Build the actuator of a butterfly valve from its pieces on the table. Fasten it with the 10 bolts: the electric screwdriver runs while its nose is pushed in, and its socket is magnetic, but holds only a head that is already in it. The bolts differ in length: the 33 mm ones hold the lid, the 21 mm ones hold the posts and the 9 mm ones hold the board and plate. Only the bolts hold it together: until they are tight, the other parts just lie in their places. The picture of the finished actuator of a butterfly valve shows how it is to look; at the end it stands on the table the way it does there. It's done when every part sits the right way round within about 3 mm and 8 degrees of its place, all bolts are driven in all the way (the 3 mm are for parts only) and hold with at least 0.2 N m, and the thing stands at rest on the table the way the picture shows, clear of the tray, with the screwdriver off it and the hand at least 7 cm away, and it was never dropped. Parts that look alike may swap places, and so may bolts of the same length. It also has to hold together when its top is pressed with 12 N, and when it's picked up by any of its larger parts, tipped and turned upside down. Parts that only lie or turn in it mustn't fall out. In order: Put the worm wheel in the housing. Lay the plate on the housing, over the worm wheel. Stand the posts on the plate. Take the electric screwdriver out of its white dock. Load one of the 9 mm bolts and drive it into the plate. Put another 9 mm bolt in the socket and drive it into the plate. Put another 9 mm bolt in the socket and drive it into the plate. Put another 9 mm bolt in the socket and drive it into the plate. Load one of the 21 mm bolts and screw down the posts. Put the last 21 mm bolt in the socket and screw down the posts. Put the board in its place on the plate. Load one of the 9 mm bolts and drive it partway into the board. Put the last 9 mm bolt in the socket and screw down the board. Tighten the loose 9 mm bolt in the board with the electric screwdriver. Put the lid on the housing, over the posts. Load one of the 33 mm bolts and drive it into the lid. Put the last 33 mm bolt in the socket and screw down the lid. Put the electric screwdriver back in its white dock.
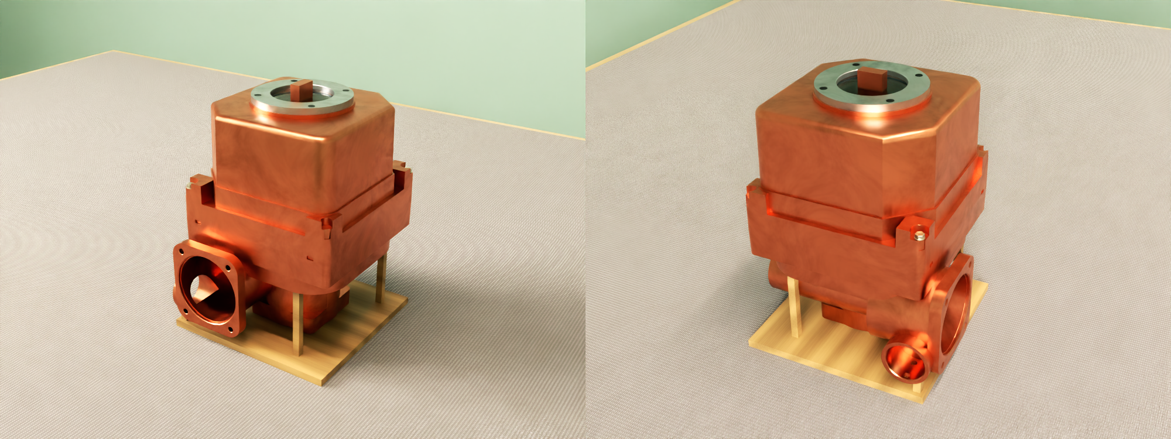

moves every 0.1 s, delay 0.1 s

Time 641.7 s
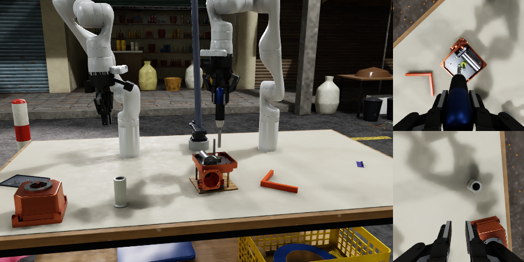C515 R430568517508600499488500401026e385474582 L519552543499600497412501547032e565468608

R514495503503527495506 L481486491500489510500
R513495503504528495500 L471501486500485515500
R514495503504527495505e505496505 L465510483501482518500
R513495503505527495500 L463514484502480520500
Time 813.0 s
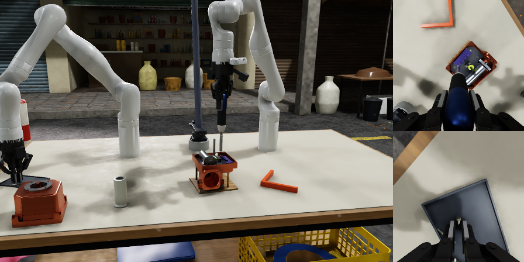C515 R331630543498600503557498582010e364487579 L521562553501600500449501414032e549467624

R500502500500500500495
R500502500500500500495
R500499499
hold
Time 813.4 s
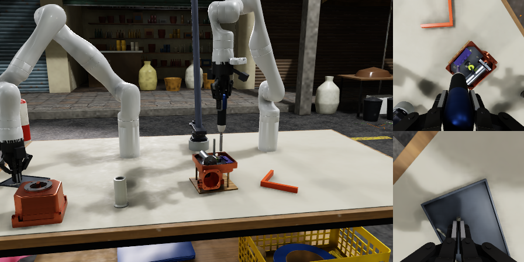C515 R331630543498600504557498582002e364487579 L521562553501600500449501414032e549467624

hold
R500502500
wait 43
R500501500 L500498500
R501496501 L500493500
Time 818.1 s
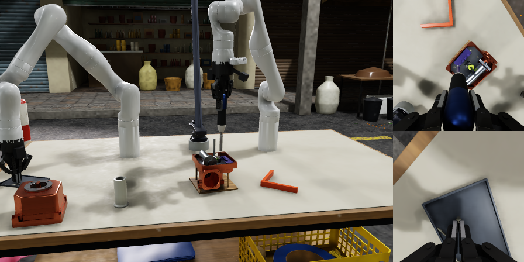C515 R331630543498600503557498582002e364487579 L521562553501600500449501414032e549467624

R502490501500499499500 L500486500
R506484500500494498500 L500477499
R512482499500489497500 L500469499
R522485500500482496500e500492515 L500464499500500501500
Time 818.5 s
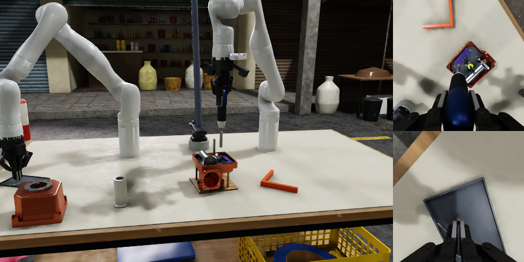C515 R333627543500600503554497584002e365485581 L521557553501600500449501414032e550467625

R528490501500477494500 L498464499499500503500
R532492501499475493500 L492477498498500509500
R533492500498474493500 L484492498498500516500
R534492500498473492500 L479504498497500522500
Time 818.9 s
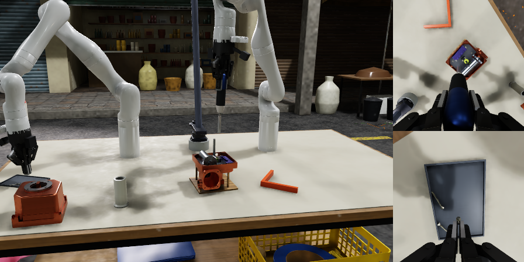C515 R346621543507600504520495598002e365482588 L518544552492600498449494414032e556464627

R533492499498472492500 L476508498495500525500
R532491500497473492500 L476508498495500526500
R534491500496473492500 L477508498496500525500
R533491501495474492500 L482507498496499522500
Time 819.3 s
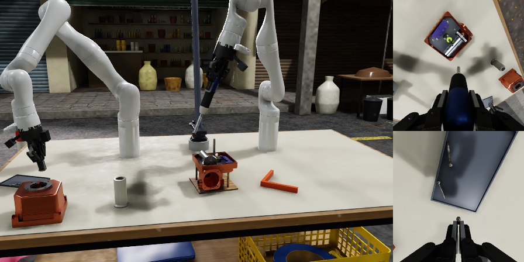C515 R359618542515599504484498599002e364481591 L510547552462592494454476415032e564462630

R534491500494474492500e491503511 L486506499496499517500
R533491502494474491500 L490503500497499512500
R534491501494474491500 L494501499499500507500
R533491500493474491500 L498500499499500504500
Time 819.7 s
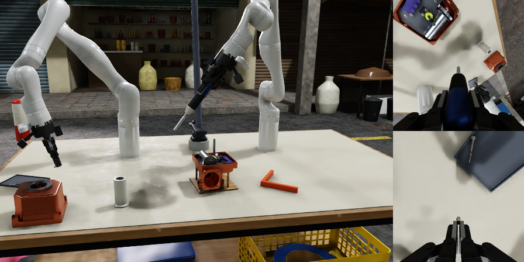C515 R375614542526596505444511582002e361482596 L503550551439579490463460416032e569461630

R533492500492474491500
R533492501491475491500
R533491501491475491500e486510507
R533491501490475491500
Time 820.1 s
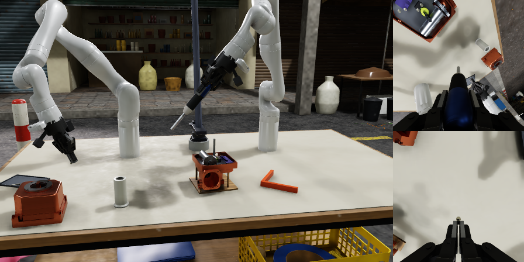C515 R389610541534594505422526557002e358484598 L503550551437577490463459416032e569461630

R534492501490475491500
R534492501489476491500
R533492501488476490500
R533491501488477490500
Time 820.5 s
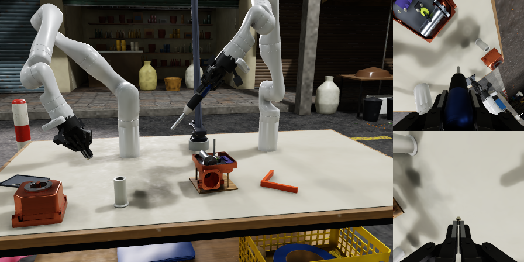C515 R404606542544590505412542520002e353488599 L503550551438577490463459416032e569461630

R534491501487477490500e482520498
R534491500486477490500
R533492500486478490500
R534492500486478490500
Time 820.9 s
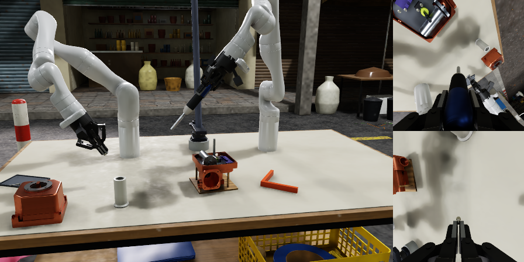C515 R418602543554584505418554481002e346495599 L503550551438577490463459416032e569461630

R534492500485478490500
R534491500484479490500e484527489
R534490500484480490500
R533490499483480490500
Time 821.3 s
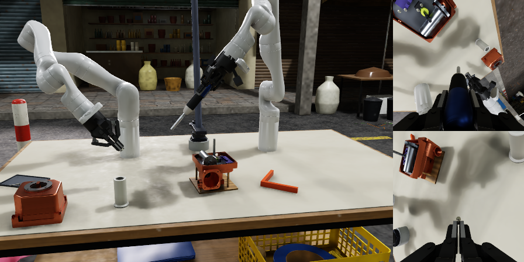C515 R435597543564576507441555440002e338508593 L503550551438577489463459416032e569461630

R533490499482480490500
R533491500482481490500
R534491502482481490500
R533491502482482490500
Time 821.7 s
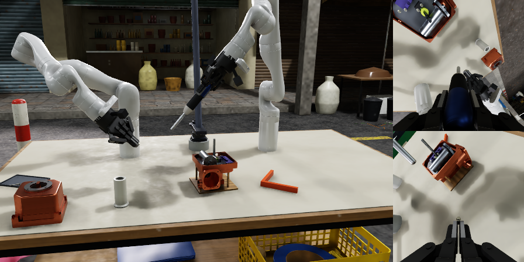C515 R447593544572569508466544417002e335516588 L503550551438577489463459416032e569461630

R533492501481482489500
R532492501481483489500e496535478
R531491501481485490500
R526492500484487492500
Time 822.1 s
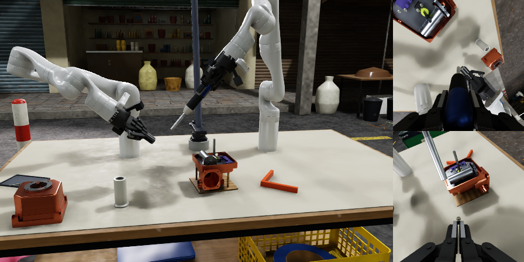C515 R462589545580559510499518402002e334532576 L503550551438577489463459416032e569461630

R521494500487490493500
R514496500491493495500
R509497501494496497500
hold
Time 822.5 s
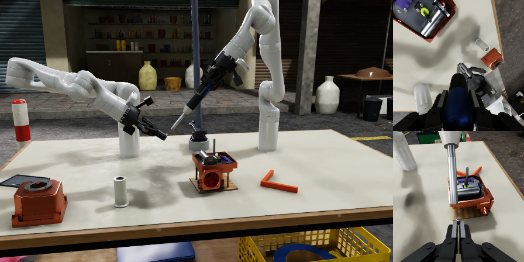C515 R470587546583554511514500401002e335537571 L503550551438577489463459416032e569461630

hold
hold
hold
hold
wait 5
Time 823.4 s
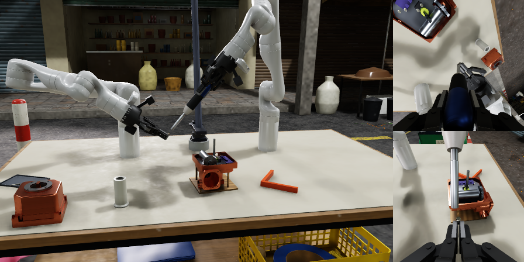C515 R470587546583554511514498401002e335537571 L503550551438577489463459416032e569461630

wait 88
R502498501
R503495503500499500500
R505493504
R505493503
R504494502
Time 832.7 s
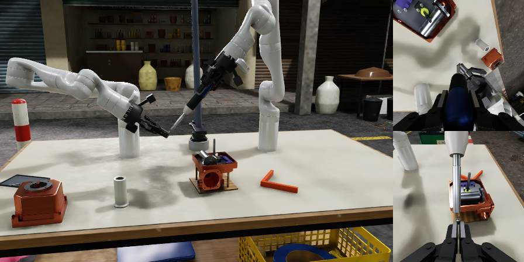C515 R472585547583554511515498401002e336535570 L503550551438577489463459416032e569461630

R503495501
R503497500
R503499500
R502500499499500503500
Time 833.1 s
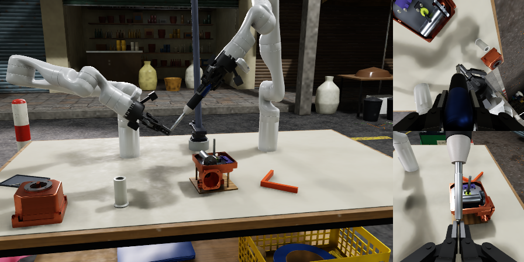C515 R473584547583554511515498401002e337534570 L503550551437577489464459416032e570461630

R501498500498500509500
R500497500497500513500
R500497500497500514500
R501497500497500513500 L499500501495507500500e507500497
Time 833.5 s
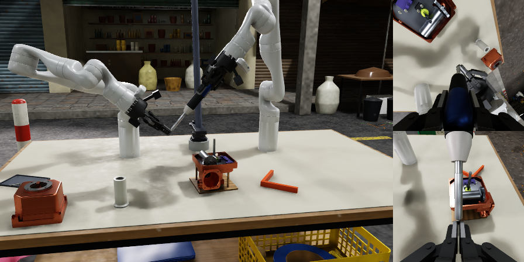C515 R473583547575566510515498401002e345517569 L503550551438578489463459416032e570461631

R501497499498500512500 L499500501487516499500e513499495
R501497499498500510500 L499500501482522498500e515499495
R500498500499500506500 L499499501481524497500e514500495
R500499499 L499499501481524498500e513500494
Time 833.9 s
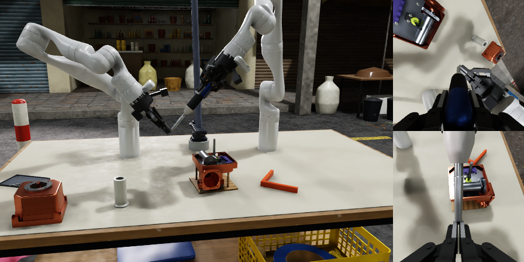C515 R473583547563577508516497401002e354504570 L503550551438578489444446437032e575460629

L500500501481524498500e514500494
L500500501482524497500e514500493
L499499501482524497500e513501492
L500500500482524498500e514501492
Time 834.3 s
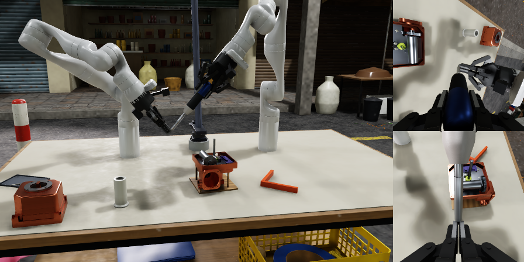C515 R473582547562578508516497401002e354504570 L503550551438578488427437472032e580460628

L500500501481524498500e515502491
R501500500 L499500501482523497500e514502492
R501499500 L499499501489515498500
R502498500 L500499500497506500500
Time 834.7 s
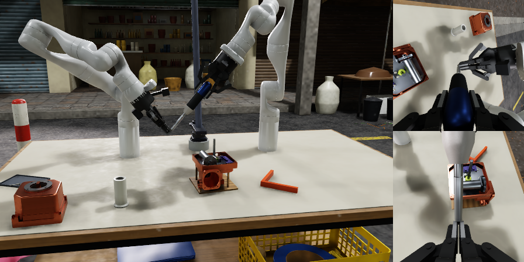C515 R473583547563578508516497401002e354504570 L504550552437577488422439516032e586460625

R501498500 L500500500
R500500500
hold
hold
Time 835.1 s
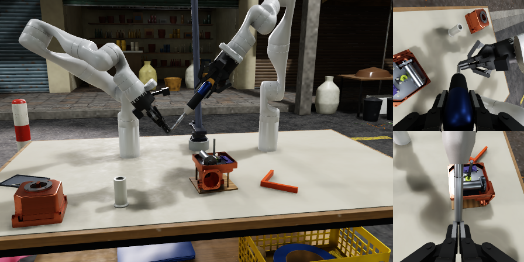C515 R473582547562578508516497401002e354503570 L504550551437577488423440522032e586461625

hold
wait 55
R500501500500500500506
hold
R500500500
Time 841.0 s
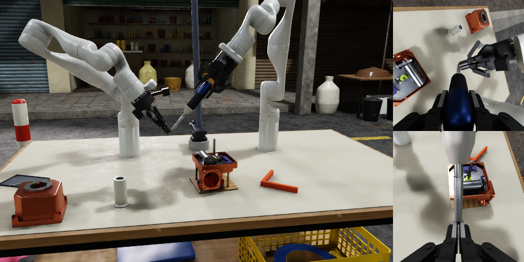C515 R473583547562578508516497401014e354503569 L503550552437577489423440522032e586461625

R500500500
R499499500
R495496499
R488491497
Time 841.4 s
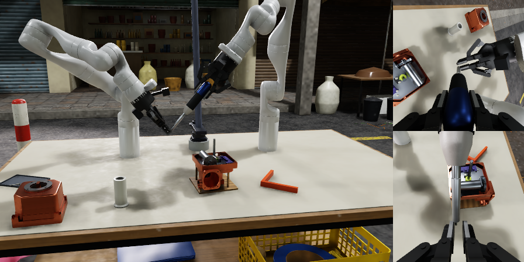C515 R473582547562578508516497401012e354503569 L503550552437577489423440522032e586461624

R479485495
R473483492502503502504e485503518 L501497500500500500500
R467492484505509505500 L503493499500500498500
R463503477508514509500 L507486497501500495500
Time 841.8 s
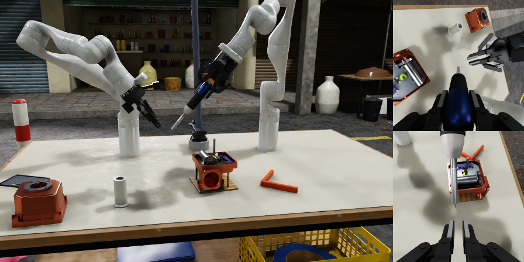C515 R462576543561579506510500400017e349504577 L504549551438578489422441522032e586461625

R459510471510517511497 L513476494502500491500
R458511468511519512500 L519470491502500487500
R459512468510519511500 L524472488502500483500
R462512471508518511500 L527479487503500481500
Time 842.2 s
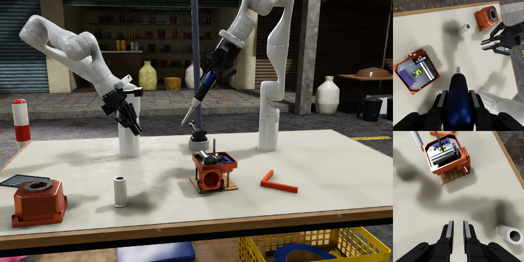C515 R445580530549587504482515403014e352498580 L511538548453588492413456520032e584461623

R461513471507519511500 L532489485504500478500e489509469
R458512469507520512500 L536499485504500476500
R456513468507521512500e513494491 L536511485504500476500
R457512468506522512505 L531520486504500478500
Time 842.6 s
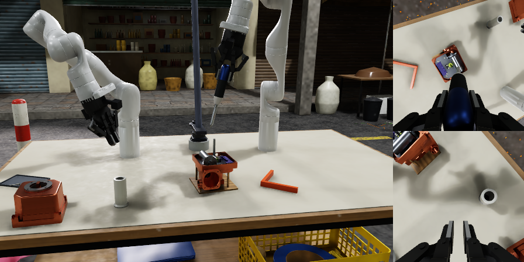C515 R430585518538593502457520412014e356495578 L524536543481598496403482519032e579464614

R456513468505522512500 L521529490503500485500
R455512468504522512500 L510535496501500492500
R455512467503523511496e511501485 L504538499
R456511466502523511500 L501537501500500499500
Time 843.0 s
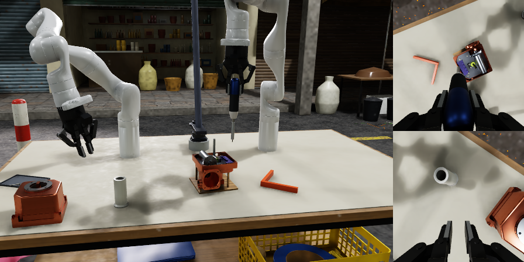C515 R409591502521598500425516436019e362494571 L531551539499600499402499519032e573468605

R456512467501523511500 L501530500
R457511467501523511500 L500520501
R461511471500520510500e510509481 L500510500
R469510476500517509500
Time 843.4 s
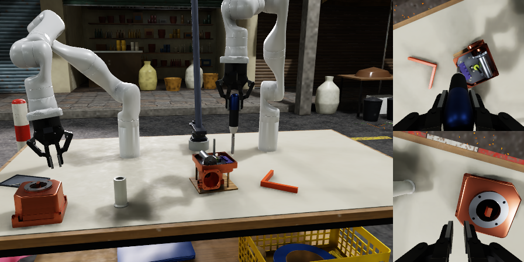C515 R392596490508600498408506461016e366496565 L531561540500600500402500518032e573469604

R478508483499512506500 L500499500
R487504488499507504500
R492503494499504503500
hold
